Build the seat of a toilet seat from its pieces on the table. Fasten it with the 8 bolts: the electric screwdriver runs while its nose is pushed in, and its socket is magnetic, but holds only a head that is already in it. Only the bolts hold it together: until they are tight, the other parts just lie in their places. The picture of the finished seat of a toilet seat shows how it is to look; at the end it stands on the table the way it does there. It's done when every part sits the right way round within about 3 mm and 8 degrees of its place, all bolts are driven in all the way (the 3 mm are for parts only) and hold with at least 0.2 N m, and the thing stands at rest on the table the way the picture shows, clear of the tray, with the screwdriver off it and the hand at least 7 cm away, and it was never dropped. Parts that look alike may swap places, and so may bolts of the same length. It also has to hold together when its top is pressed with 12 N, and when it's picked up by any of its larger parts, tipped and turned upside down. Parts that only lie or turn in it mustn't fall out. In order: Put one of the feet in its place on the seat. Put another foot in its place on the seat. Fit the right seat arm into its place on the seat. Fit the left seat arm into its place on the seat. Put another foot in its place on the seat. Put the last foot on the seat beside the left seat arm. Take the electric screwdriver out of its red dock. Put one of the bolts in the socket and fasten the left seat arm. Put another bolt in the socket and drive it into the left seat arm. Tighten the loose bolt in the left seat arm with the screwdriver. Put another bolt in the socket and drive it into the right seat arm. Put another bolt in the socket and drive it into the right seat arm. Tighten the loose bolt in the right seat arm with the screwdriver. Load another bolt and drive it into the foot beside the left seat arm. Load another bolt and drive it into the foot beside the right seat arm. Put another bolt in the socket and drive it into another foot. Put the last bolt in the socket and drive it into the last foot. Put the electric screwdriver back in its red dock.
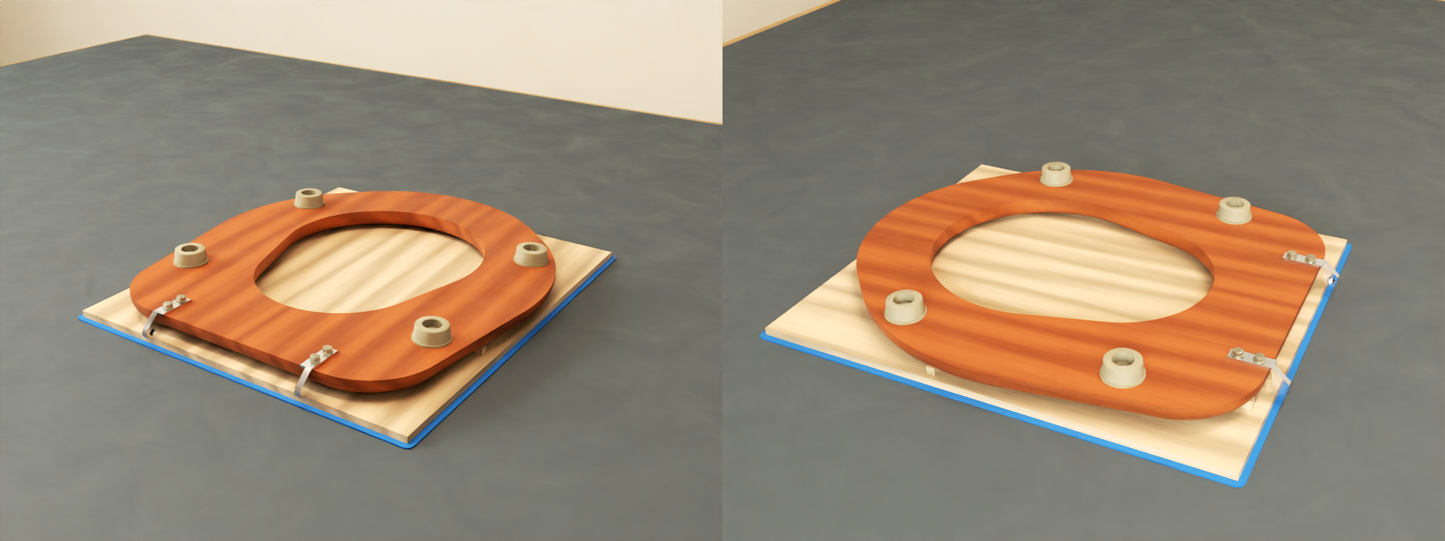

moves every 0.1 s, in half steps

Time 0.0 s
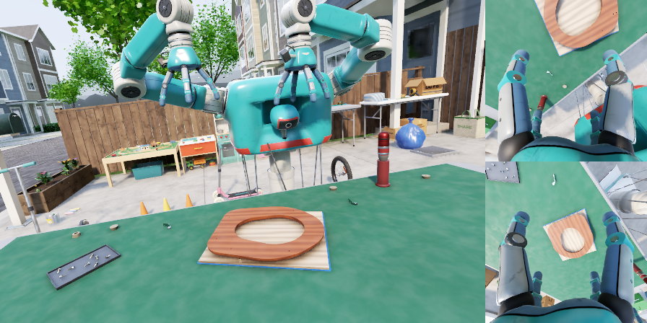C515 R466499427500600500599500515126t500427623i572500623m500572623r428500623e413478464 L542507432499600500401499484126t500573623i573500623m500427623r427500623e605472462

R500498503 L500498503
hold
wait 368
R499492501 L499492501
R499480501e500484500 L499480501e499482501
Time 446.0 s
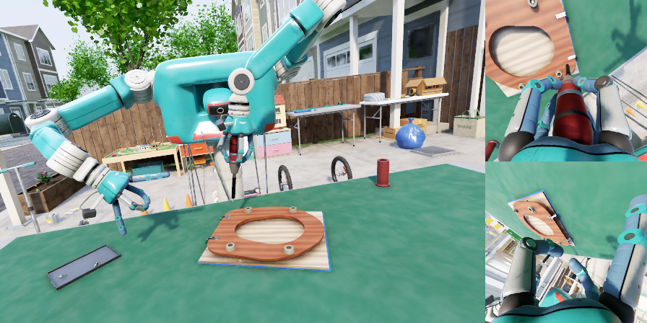C515 R432563406569571515478500598015t500486611i596500608m500514611r404500609e349506450 L492545431483599502403484481027t500523622i517500622m500483622r476500622e559450439

L518522533490576482500t499470480i467501476m496536472r542501467e472502495
L515524528492566485500t499470480i467501476m496536472r542501467
L512522522495550487500t499470480i467501476m496536472r542501467
L509518517498534490500t499470480i467501476m496536472r542501467
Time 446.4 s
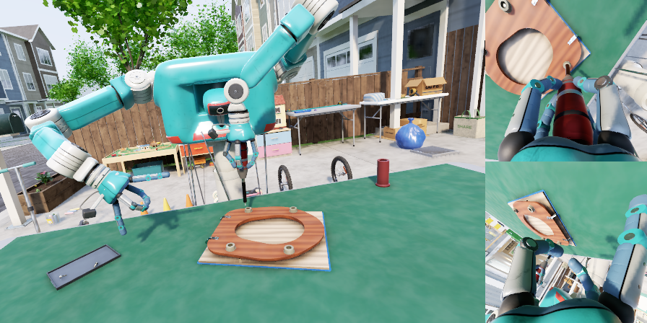C515 R432563406569571515478500598015t500486611i596500608m500514611r404500609e349506450 L495551436494600501403494523027t500523622i517500622m500483622r476500622e553451438

L505508510498518496500t499470480i467501476m496536472r542501467
L502502504499506499500t499470480i467501476m496536472r542501467
L500498503t499470480i467501476m496536472r542501467
Lt499470480i467501476m496536472r542501467
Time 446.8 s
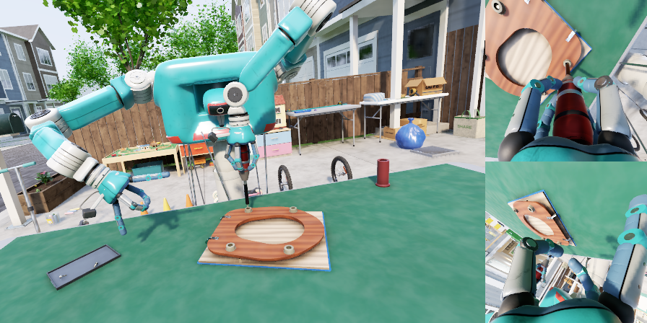C515 R432563406569571515478500598015t500486611i596500608m500514611r404500609e349506450 L496553437497600501405497531027t500523622i517500622m500483622r476500622e552452437

Lt499470480i467501476m496536472r542501467
Lt499470480i467501476m496536472
Lt499470480i467501476m496536472
Lt499470480i467501476m496536472
Lt499470480i467501476m496536472
Lt499470480i467501476m496536472
Lt499470480i467501476m496536472
Lt499470480i467501476m496536472
Lt499470480i467501476m496536472
Lt499470480i467501476m496536472
Lt499470480i467501476m496536472
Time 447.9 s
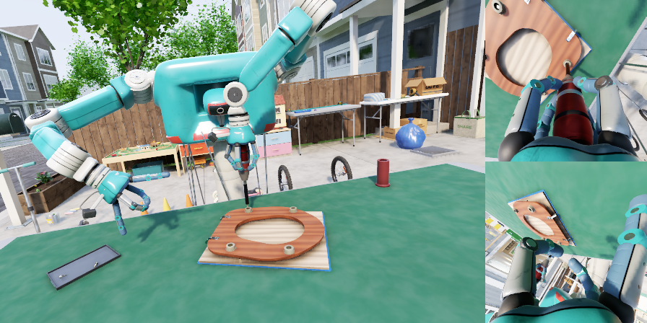C515 R432563406569571515478500598015t500486611i596500608m500514611r404500609e349506450 L496553437497600501405497531027t500523622i517500622m500483622r476500622e552452437

Lt499470480i467501476m496536472
Lt499470480i467501476m496536472
Lt499470480i467501476m496536472
Lt499470480i467501476m496536472
L499496501t499470480i467501476m496536472
L499498501t499470480i467501476m496536472
L500500503t499470480i467501476m496536472
L503502503t499470480i467501476m496536472
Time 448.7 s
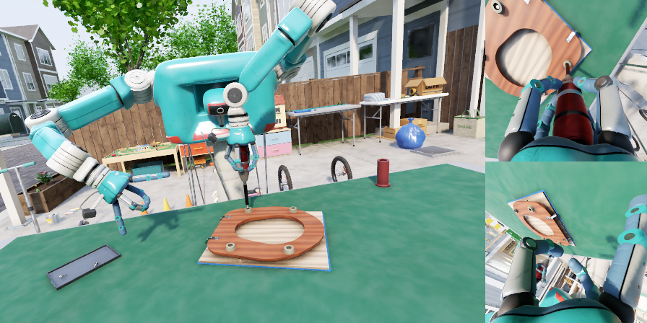C515 R432563406569571515478500598015t500486611i596500608m500514611r404500609e349506450 L496554436497600501405497531027t500523622i517500622m500483622r476500622e552452437

L503502503t499470480i467501476m496536472
L500500503t499470480m496536472
L499500501t499470480m496536472
L499500501t499470480m496536472
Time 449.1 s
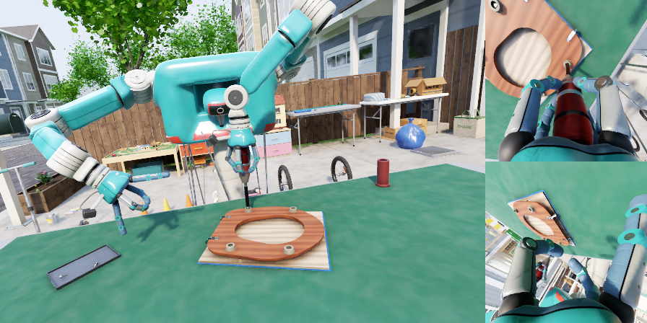C515 R432563406569571515478500598015t500486611i596500608m500514611r404500609e349506450 L496555437497600501405497531027t500523622i517500622m500483622r476500622e552453437

L501500501t499470480m496536472
L501498501t499470480m496536472
L499498501t499470480m496536472
L497498503t499470480m496536472
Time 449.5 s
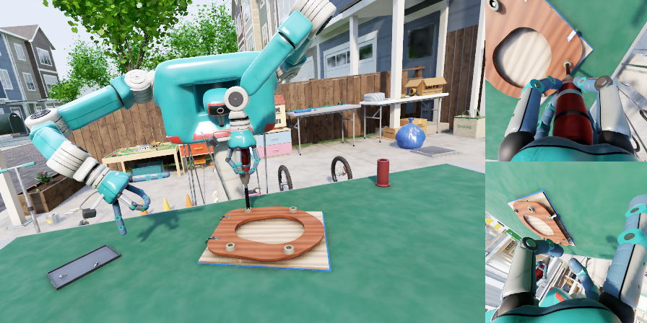C515 R432563406569571515478500598015t500486611i596500608m500514611r404500609e349506450 L496556437497600501405497531027t500523622i517500622m500483622r476500622e551454436

L499500504t499470480m496536472
L500500503t499470480m496536472
L500500503t499470480m496536472
Lt499470480m496536472
L499496501t499470480m496536472
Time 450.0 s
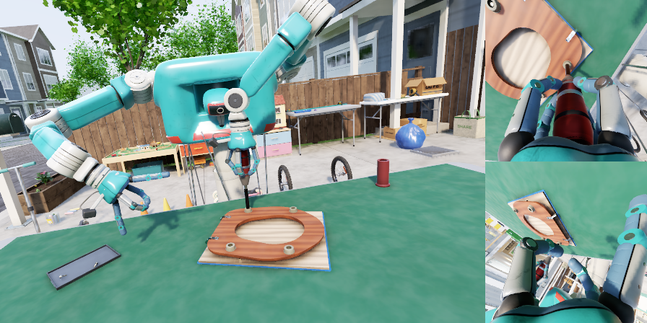C515 R432563406569571515478500598015t500486611i596500608m500514611r404500609e349506450 L496557437497600501405497531027t500523622i517500622m500483622r476500622e551455436

Lt499470480m496536472
Lt499470480m496536472
L501496501t499470480m496536472
Lt499470480m496536472
Lt499470480m496536472
Lt499470480m496536472
Lt499470480m496536472
Lt499470480m496536472
Lt499470480m496536472
Lt499470480m496536472
Lt499470480m496536472
Lt499470480m496536472
Lt499470480m496536472
Lt499470480m496536472
Lt499470480m496536472
Lt499470480m496536472
Lt499470480m496536472
L499498501t499470480m496536472
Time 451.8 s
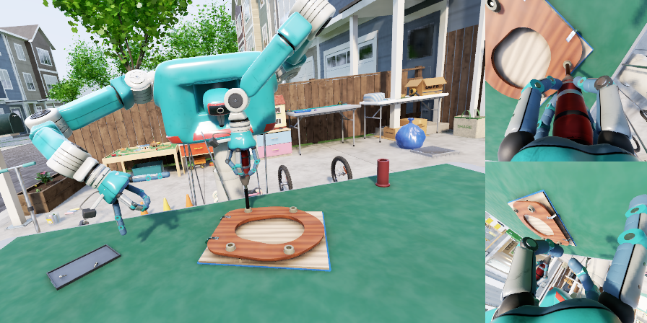C515 R432563406569571515478500598015t500486611i596500608m500514611r404500609e349506450 L496557437497600501405497531027t500523622i517500622m500483622r476500622e551455436

L499502501t499470480m496536472
L500506503t499470480m496536472
L500510503t499470480m496536472
L500510503t499470480m496536472
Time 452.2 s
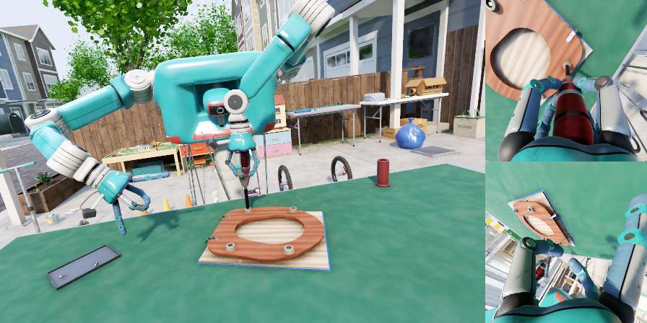C515 R432563406569571515478500598015t500486611i596500608m500514611r404500609e349506450 L496558437497600501405497531027t500523622i517500622m500483622r476500622e551456436

L503510503t499470480m496536472
L501508501t499470480m496536472
L501510501t499470480m496536472
Lt499470480m496536472
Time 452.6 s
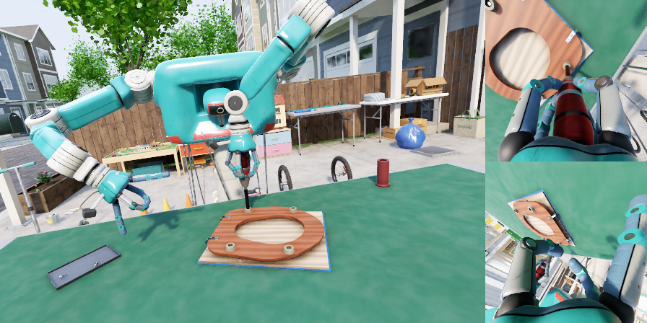C515 R432563406569571515478500598015t500486611i596500608m500514611r404500609e349506450 L496559437497600501405497531027t500523622i517500622m500483622r476500622e551456436

R500498500 Lt499470480m496536472
Lt499470480m496536472
Lt499470480m496536472
Lt499470480m496536472
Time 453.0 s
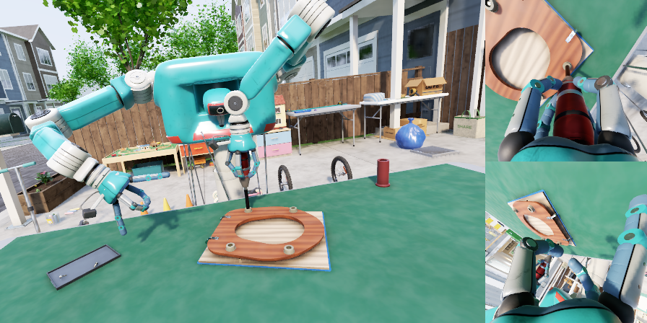C515 R432563406569571515478500598015t500486611i596500608m500514611r404500609e349506450 L496559437497600501405497531027t500523622i517500622m500483622r476500622e551456436

Lt499470480m496536472
Lt499470480m496536472
Lt499470480m496536472
Lt499470480m496536472
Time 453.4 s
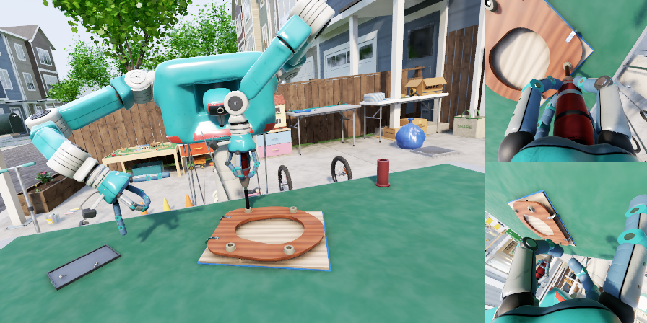C515 R432563406569571515478500598015t500486611i596500608m500514611r404500609e349506450 L496559437497600501405497531027t500523622i517500622m500483622r476500622e550456436

Lt499470480m496536472
L501508501t499470480m496536472
L501508501t499470480m496536472
L501510501t499470480m496536472
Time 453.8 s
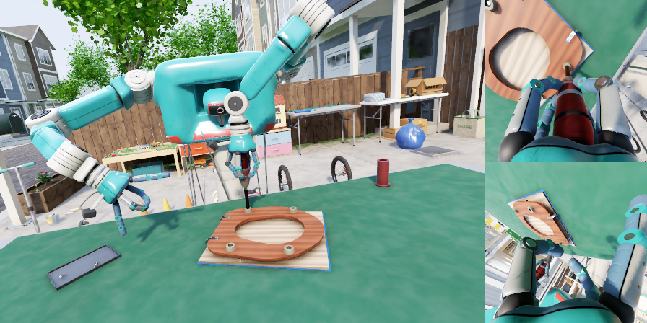C515 R432563406569571515478500598015t500486611i596500608m500514611r404500609e349506450 L496559437497600501405497531027t500523622i517500622m500483622r476500622e550456436

Lt499470480m496536472
Lt499470480m496536472
L503512500t499470480m496536472
Lt499470480m496536472
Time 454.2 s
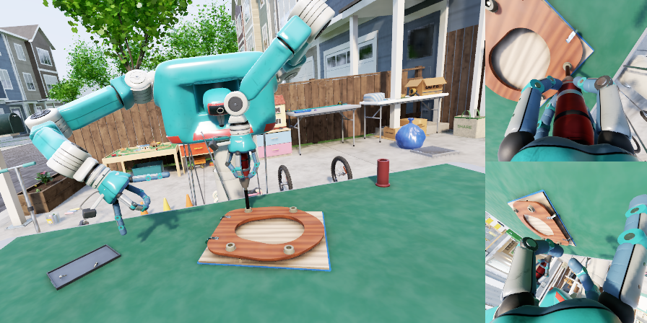C515 R432563406569571515478500598015t500486611i596500608m500514611r404500609e349506450 L496559437497600501405497531027t500523622i517500622m500483622r476500622e550457435

L503512503t500471482i464500469m500538468r541500471
R503498503501502501500
R509498505504504501500 Li464500470
R525500518514512502500 Li465500471m500537469
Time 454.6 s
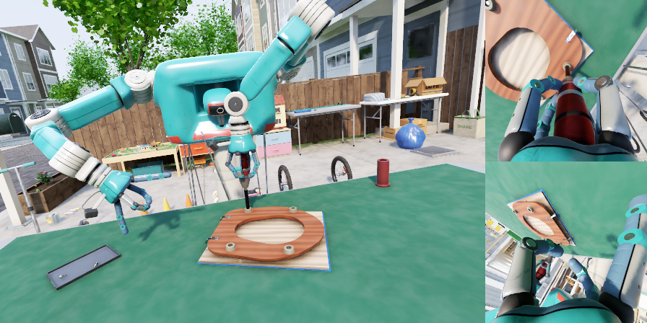C515 R434564407568571515481497598015t500486611i596500608m500514611r404500609e349506450 L496559437497600501405496531027t500523622i516500621m500483622r476500622e551457435

R551506537529524508500
R571512550541534511500
R581514554546540513500
R584516557547542514500t500501499i500500501m500498499
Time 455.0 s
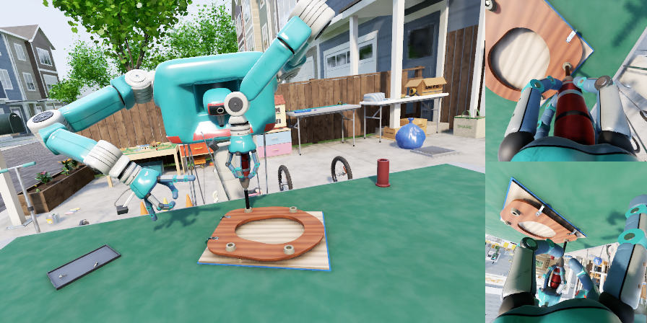C515 R449567418567571519508467594015t500486611i596500608m500514611r404500609e353508446 L496559437497600501405496531027t500523622i516500621m500483622r476500622e551457435

R585518558546542516500t500503498i497500503m500495497r501500501 L503510503
R584520557546540516500t500505497i495500504m500493496r505500504
R584522554547542517500i493500506m500493496r507500506
R582524553546542518500t500503499i493500505m500496498 L503510500
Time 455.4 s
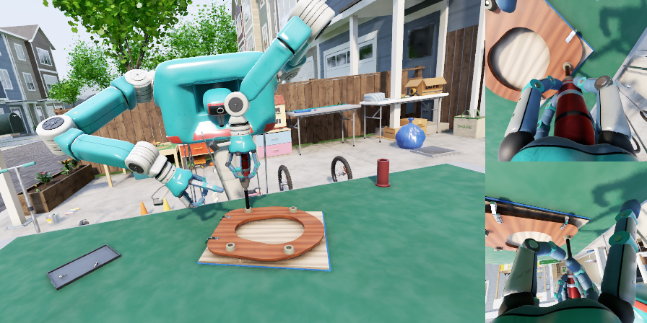C515 R468572430565572524540440570004t500490608i590500614m500508607r409500613e364513439 L496560437497600501405496531027t500523622i516500621m500483622r476500622e551457435

R584528551544542517500t500497503i506500495m500504504r496500496
R575532546542538517500r495500496
R565534539537534516500r497500497 L501510501
R552530529527526512500t500499501i503500497m500503501r497500497
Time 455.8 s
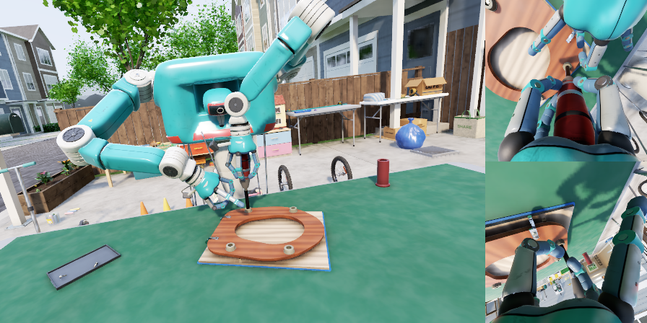C515 R484580439564572528562431536011t500487611i596500609m500512611r407500611e379522435 L496560437496600501405496530027t500523622i516500621m500483622r476500622e551457435

R539526520516516507500i501500499r497500497
R524518509507508504500 Lm500537470
R511508502i501500499
R504500501
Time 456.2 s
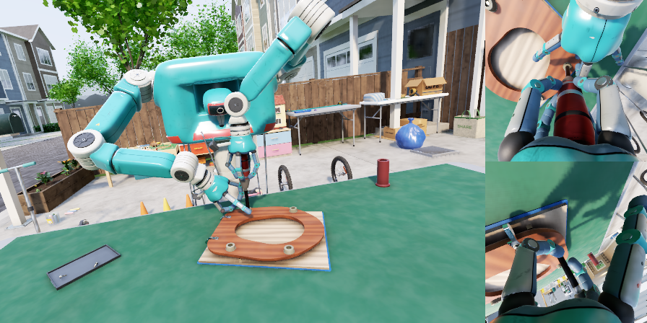C515 R489584441563572528566430529012t500487611i596500609m500513611r404500609e385526436 L496560437496600501405496531027t500523622i516500621m500483622r476500622e551457435

Li465500472
hold
hold
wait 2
L503506503
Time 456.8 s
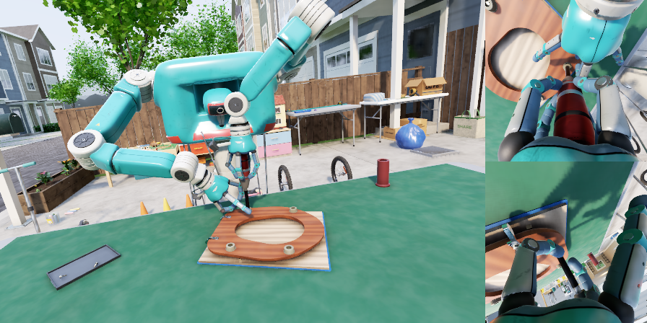C515 R489584441564572528566430529012t500487611i596500608m500513611r404500609e385526436 L496560437497600501405496531027t500523622i516500621m500483622r476500622e550457435

R499500499 L503502503
R499506499 L503494503
R499512499 L501490501m499537470
R500516497 L501492501m499537470
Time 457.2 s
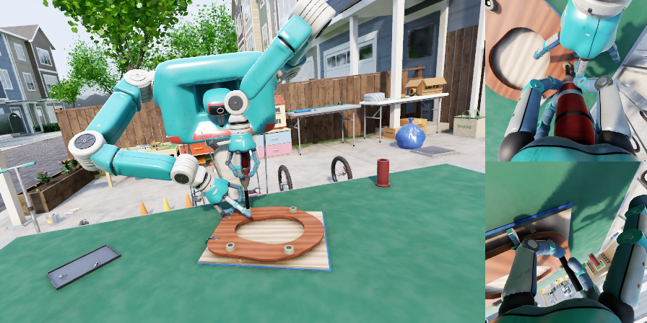C515 R489586441564572528566430529011t500489610i596500608m500513611r404500609e385527436 L496558437497600501405497531025t500523622i515500621m500484622r476500622e551456436

R500516497 L503492500m499537470r541501470
R500514500 L501490501i468501473r541501469
R500512500t500494504 L500484500i468501474m499535471
Rt500492505 L500480500i468501474m499535471
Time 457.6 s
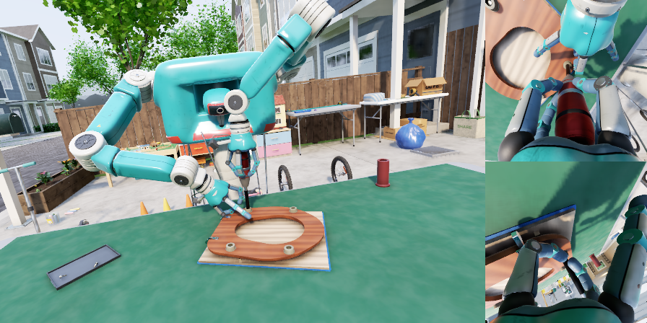C515 R488587440563572528566431529006t500493607i596500608m500513611r404500609e386527437 L496558437497600501405497531023t500522621i514500621m500485622r476500623e551456436

Rt500491506 L500478500t500473483i467500471m500535469r541500469
R500510503t500489506 L499476501
Rt500488507
Rt500487507
